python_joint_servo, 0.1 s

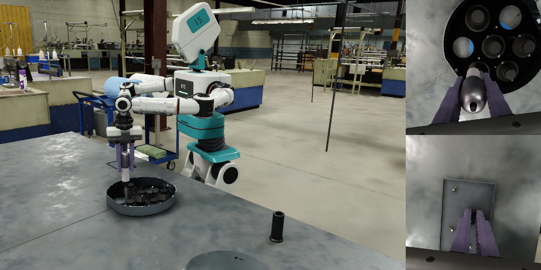R joints 81 30 -105 97 -103 76 -32, 444 -138 776, 2 -8 -100, -97 -22 0, 9. L joints 89 44 -86 67 -92 93 -78, 573 339 929, 1 1 -100, -98 20 -1, 36. Torso joints 355. Base. Camera 932 1531 1409, -49 -83 -27, -86 50 3
right.servo_j([1.421, 0.517, -1.841, 1.699, -1.799, 1.321, -0.554])
right.gripper.move(0.009)
left.servo_j([1.545, 0.764, -1.494, 1.177, -1.614, 1.617, -1.355])
left.gripper.move(0.036)
torso.move(0.355)
base.move(0.000, 0.000, 0.000)

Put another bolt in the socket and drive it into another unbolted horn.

right.servo_j([1.419, 0.516, -1.842, 1.698, -1.802, 1.319, -0.554])
right.gripper.move(0.010)
left.servo_j([1.540, 0.767, -1.489, 1.171, -1.605, 1.612, -1.363])
left.gripper.move(0.000)
